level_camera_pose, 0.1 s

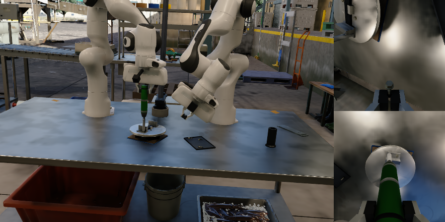R -87 306 1435, -1 100 -1, -95 0 33, 30. L 95 402 1386, -54 84 5, 83 54 -14, 3. Camera 1309, 1 27 96, 100 -4 0
R478576609499600499405500533030 L524601597446584505583554486003

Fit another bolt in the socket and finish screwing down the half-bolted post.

R478577609499600499405499533000 L522600598433574506574565516000
